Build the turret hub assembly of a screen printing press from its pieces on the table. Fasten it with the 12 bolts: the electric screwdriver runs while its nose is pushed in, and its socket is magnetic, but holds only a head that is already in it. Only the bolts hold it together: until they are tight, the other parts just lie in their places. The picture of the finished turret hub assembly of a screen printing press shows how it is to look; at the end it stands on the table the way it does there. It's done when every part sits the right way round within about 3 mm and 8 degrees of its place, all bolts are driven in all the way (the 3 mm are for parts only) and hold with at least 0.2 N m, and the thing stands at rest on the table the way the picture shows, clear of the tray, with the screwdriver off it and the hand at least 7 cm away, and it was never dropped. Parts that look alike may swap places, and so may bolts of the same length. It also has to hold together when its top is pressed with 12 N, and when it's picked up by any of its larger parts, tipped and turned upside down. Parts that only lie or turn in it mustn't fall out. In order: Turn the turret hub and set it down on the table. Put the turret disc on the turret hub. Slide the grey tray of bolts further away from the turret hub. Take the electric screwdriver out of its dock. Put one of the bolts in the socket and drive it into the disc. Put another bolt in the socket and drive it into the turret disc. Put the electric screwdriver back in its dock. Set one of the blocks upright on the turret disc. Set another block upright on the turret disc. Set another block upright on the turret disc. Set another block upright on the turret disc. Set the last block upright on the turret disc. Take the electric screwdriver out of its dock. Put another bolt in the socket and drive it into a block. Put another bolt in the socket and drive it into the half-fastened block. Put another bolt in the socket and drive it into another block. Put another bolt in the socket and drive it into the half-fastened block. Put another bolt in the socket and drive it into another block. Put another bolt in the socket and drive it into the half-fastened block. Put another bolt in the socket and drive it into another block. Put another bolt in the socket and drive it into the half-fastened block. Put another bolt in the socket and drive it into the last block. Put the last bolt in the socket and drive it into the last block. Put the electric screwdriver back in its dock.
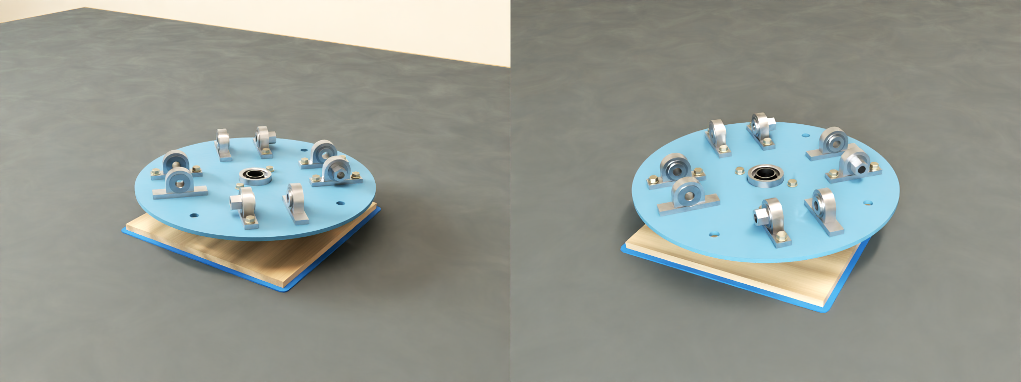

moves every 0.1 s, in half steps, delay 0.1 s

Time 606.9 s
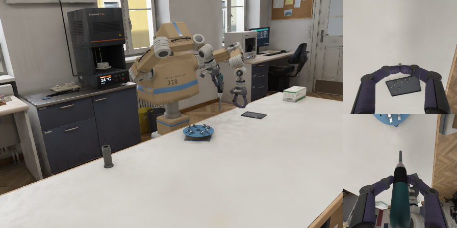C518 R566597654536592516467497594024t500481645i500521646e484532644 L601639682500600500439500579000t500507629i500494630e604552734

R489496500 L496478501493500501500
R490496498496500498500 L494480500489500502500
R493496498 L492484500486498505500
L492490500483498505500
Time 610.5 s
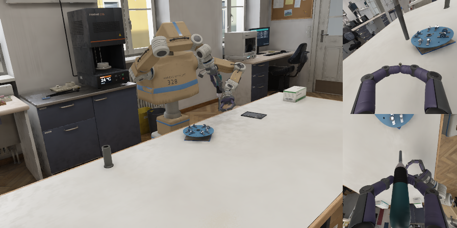C518 R565597653537592512467501594024t500481645i500521646e482531643 L576637667480532407409530530000t500507629i500494630e618597777

L475502485484494521500
L475504485484496523500
L472504485484496523500
L469502485485496525500e478542477
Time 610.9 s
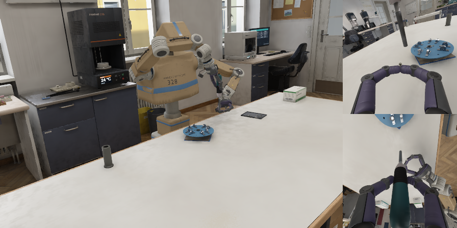C518 R565597653537592512467501594024t500481645i500521646e482531643 L572638664479519404405519525000t500507629i500494630e615604775

L470502482486498524500
L474502481486498521500
L478502479489498518500
L481502477492498512500
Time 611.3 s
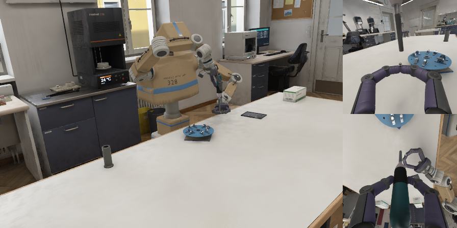C518 R565597653537592512467501594024t500481645i500521646e482531643 L567638660479505402402505522000t500507629i500495630e609613770

L487500477495498507500
L490498477498500504500
L494498484
L495498491
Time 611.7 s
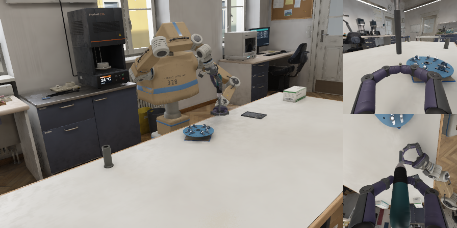C518 R565597653537592512467501594024t500481645i500521646e482531643 L564639654479500402402499521000t500507629i500495630e606617766

hold
hold
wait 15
L497496500
L499490499499500496500t500497499
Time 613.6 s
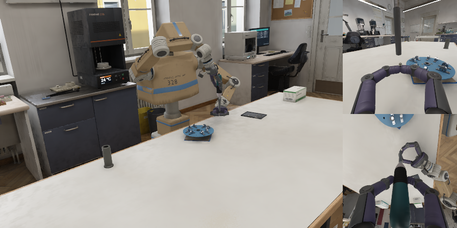C518 R565597653537592512467501594024t500481645i500521646e482531643 L564639653479500402402499521000t500507629i500495630e605617765

L500484497498500491500
L500482497496500484500
L500484497495500474500
L500486500493500466500
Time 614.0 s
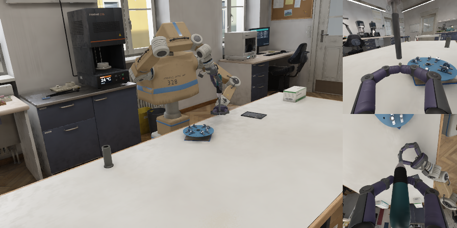C518 R565597653537592512467501594024t500481645i500521646e482531643 L564637653479500402402505521000t500507630i500494630e606616764

L500486500491500464500
L500490500494500476500e505490490
hold
L499498501500500497500
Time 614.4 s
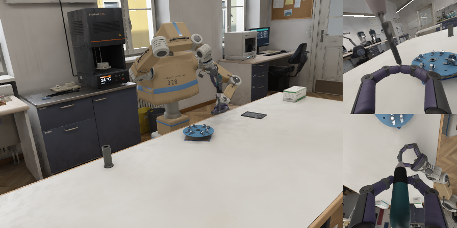C518 R565597653537592512467501594024t500481645i500521646e482531643 L564635652479500402406528520000t500507630i500494630e607614763

L499498501
hold
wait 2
L497496500499500496500
L497494500496498487500
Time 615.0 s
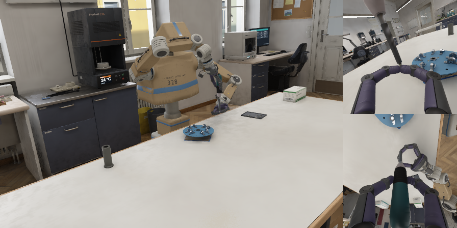C518 R565597653537592512467501594024t500481645i500521646e482531643 L564635653479500402406529520000t500507630i500494630e608613763

L497494500496498487500
L496494501499500493500
L499494501
hold
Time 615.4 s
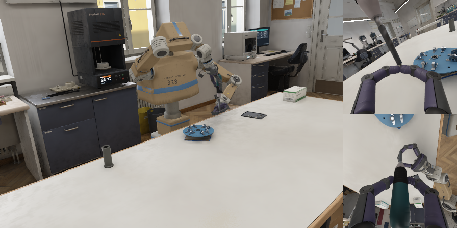C518 R565597653537592512467501594024t500481645i500521646e482531643 L564634652480500402409536519000t500507630i500494630e608613763

L500496500
L500496500
L500496500502500511500
L497498500506500527500
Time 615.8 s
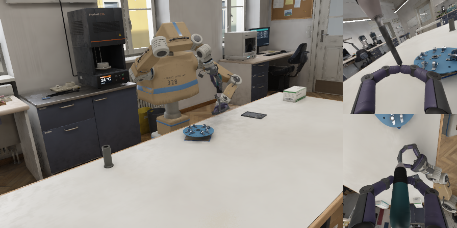C518 R565597653537592512467501594024t500481645i500521646e482531643 L565634652480500402409536519000t500507630i500494630e608613763

L494498503507500534500
L494496503507500537500
L493496501508500539500
L493496501508500539500e497502497
